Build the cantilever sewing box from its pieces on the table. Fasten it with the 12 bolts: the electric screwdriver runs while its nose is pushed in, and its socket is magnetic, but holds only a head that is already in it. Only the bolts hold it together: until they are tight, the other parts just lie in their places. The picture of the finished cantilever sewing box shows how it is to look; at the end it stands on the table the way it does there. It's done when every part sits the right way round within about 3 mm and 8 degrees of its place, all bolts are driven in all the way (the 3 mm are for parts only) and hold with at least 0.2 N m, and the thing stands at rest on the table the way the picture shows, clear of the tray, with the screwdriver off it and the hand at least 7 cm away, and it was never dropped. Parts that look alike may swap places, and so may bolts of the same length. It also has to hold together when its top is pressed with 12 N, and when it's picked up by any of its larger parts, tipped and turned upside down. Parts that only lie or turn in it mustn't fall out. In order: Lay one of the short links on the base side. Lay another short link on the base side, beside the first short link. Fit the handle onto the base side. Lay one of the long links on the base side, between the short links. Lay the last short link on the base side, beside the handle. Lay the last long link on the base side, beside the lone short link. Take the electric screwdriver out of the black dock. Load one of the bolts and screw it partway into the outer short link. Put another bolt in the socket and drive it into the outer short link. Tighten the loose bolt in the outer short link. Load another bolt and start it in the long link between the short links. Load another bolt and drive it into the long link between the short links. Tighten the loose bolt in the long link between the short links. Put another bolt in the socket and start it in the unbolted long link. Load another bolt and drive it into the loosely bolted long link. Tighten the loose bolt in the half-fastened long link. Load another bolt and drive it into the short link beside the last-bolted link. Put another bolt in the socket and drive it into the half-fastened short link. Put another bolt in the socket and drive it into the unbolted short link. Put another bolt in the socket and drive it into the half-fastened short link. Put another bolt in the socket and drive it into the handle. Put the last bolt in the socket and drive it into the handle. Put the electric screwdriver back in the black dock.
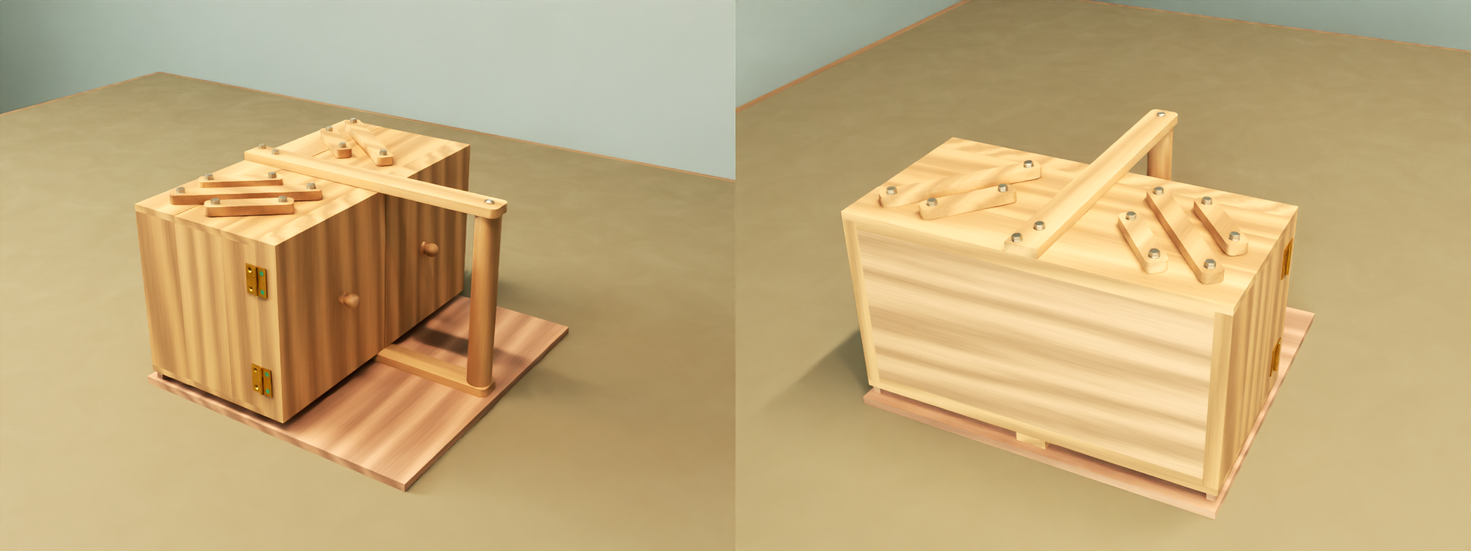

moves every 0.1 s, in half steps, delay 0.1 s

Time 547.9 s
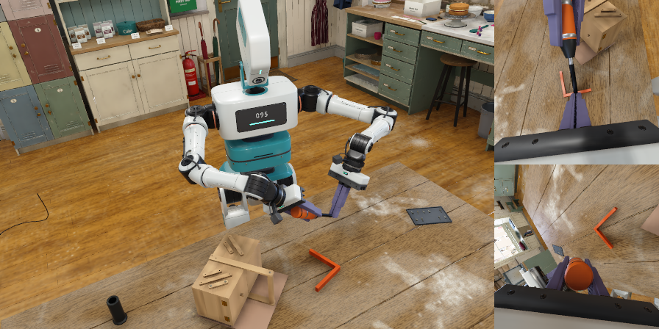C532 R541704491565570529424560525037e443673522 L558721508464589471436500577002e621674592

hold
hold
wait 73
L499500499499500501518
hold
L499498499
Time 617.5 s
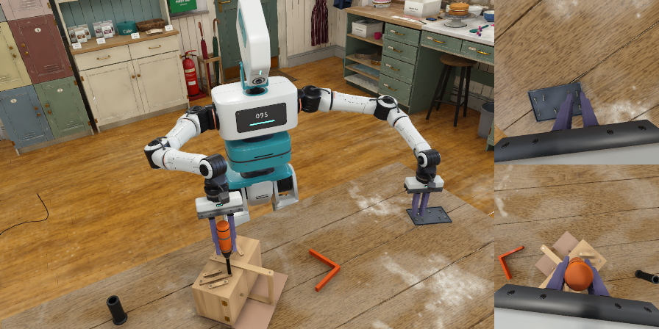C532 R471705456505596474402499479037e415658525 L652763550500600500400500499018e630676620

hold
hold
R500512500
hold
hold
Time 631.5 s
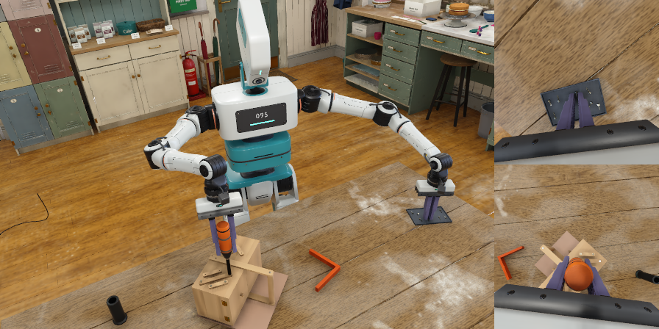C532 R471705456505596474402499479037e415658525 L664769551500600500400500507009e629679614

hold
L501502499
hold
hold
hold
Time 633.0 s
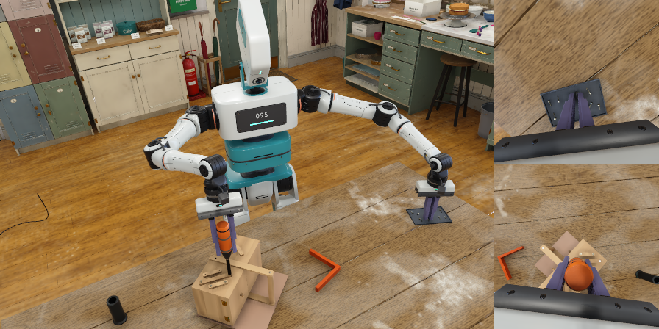C532 R471705456505596474402500479037e415658525 L664769551500600500400500507009e629679614

hold
L499502499500500500491
hold
hold
hold
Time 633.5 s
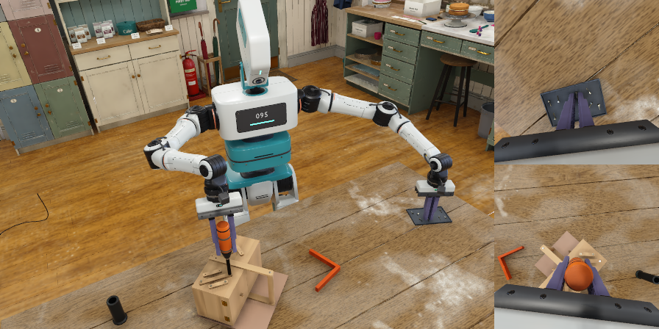C532 R471705456505596474402500479037e415658525 L664769551500600500400500507002e629679614

hold
hold
hold
hold
hold
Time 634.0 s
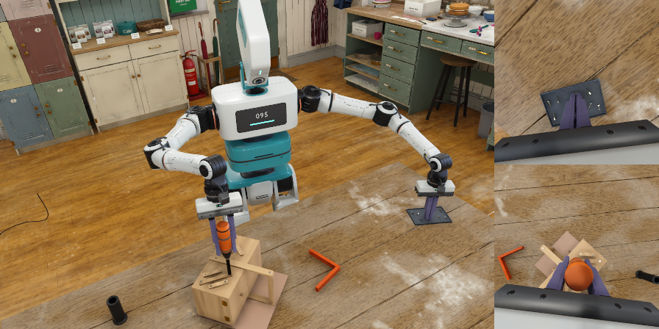C532 R471705456505596474402500479037e415658525 L664769551500600500400500507002e629679614

hold
hold
hold
hold
hold
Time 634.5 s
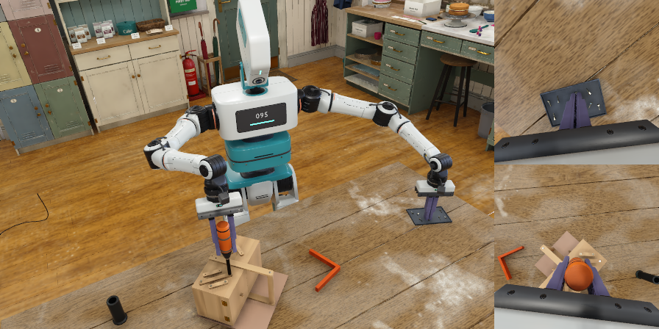C532 R471705456505596474402500479037e415658525 L664769551500600500400500507002e629679614

hold
hold
hold
hold
hold
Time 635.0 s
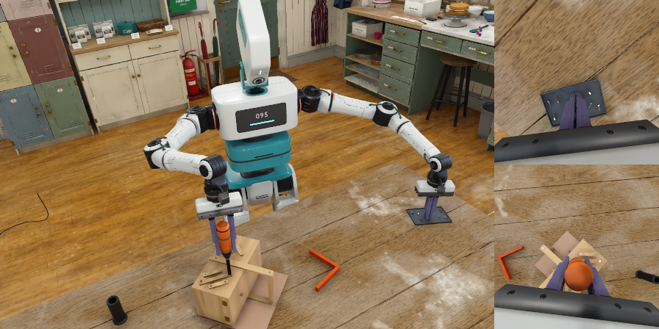C532 R471705456505596474402500479037e415658525 L664769551500600500400500507002e629679614

hold
hold
hold
R500506497
R500494497
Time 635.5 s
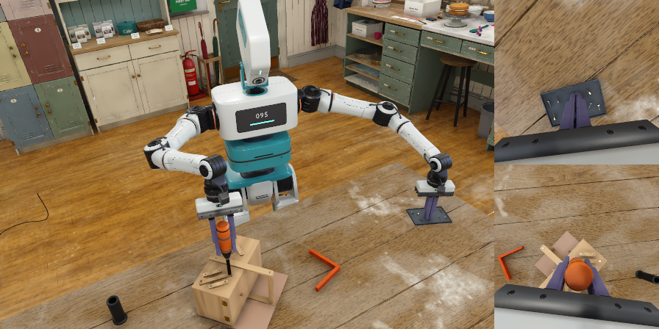C532 R471705456505596474402500479037e415658525 L664769551500600500400500507002e629679614

R501484499
R500474500
R493456498
R482448495
R460456485
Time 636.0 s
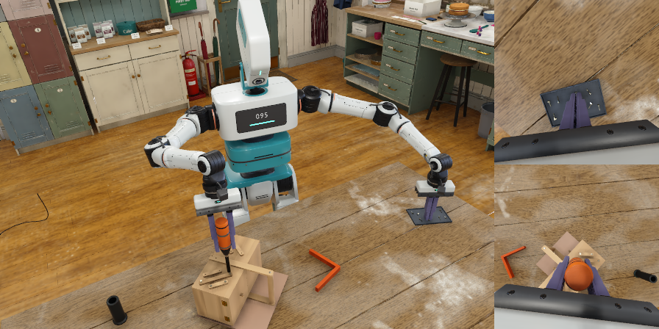C532 R470698456505597475402500479037e416654525 L664769551500600500400500507002e629679614

R436468476
R428478473
R431486476
R446502481
R464514487
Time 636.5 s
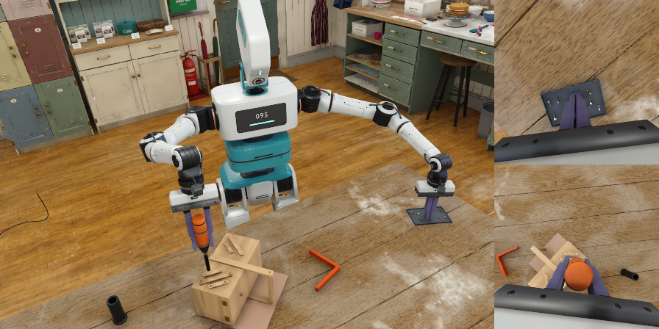C532 R453692449506597475402500479037e411652527 L664769551500600500400500507002e629679614

R483520493499500501500
R494518500
R501510501
hold
hold
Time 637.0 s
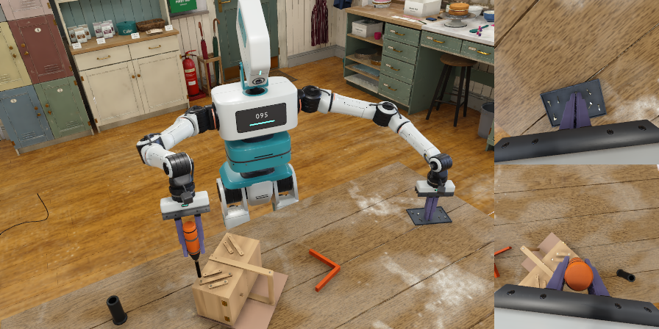C532 R449697448505597474402500479037e410654527 L664769551500600500400500507002e629679614

hold
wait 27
R500500503
R500510506
R500518508
R500520506
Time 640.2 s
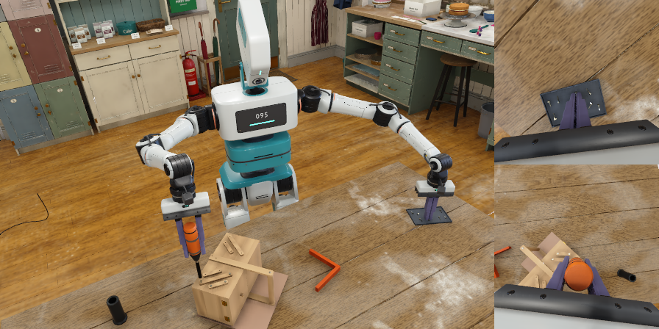C532 R450699449505596474402500479037e408656528 L664769551500600500400500507002e629679614

R499518501
R500512500
R501506501
R501504501
R500506500
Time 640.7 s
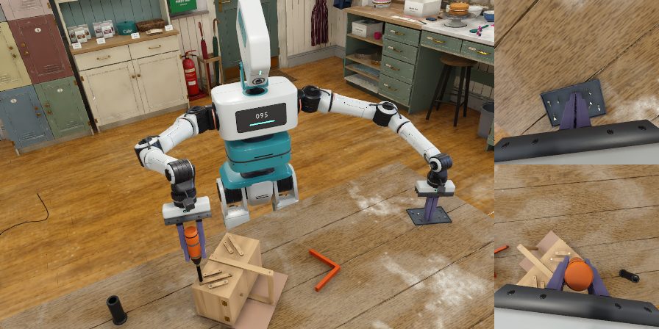C532 R449703449505597474402500479037e407657528 L664769551500600500400500507002e629679614

R500510500
R500512500
R500510500
hold
hold
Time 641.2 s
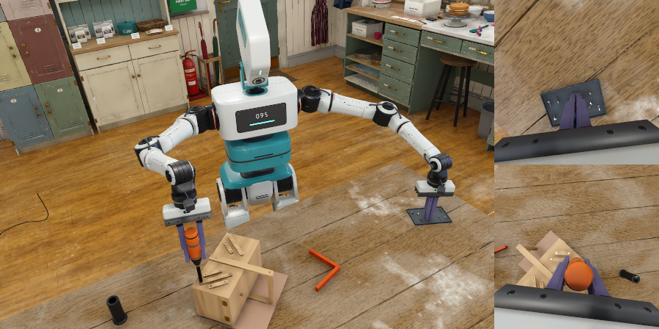C532 R449703449505596474402500479037e407658528 L664769551500600500400500507002e629679614

hold
hold
hold
R501508501
R501512501
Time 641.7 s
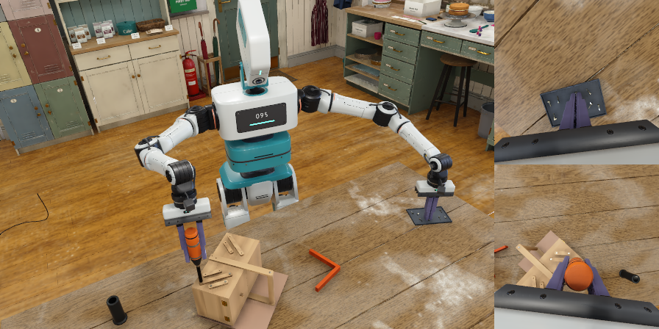C532 R449703449505596474402499479037e407658528 L664769551500600500400500507002e629679614

R500512500
R500512500
R500512500
R500514500
hold
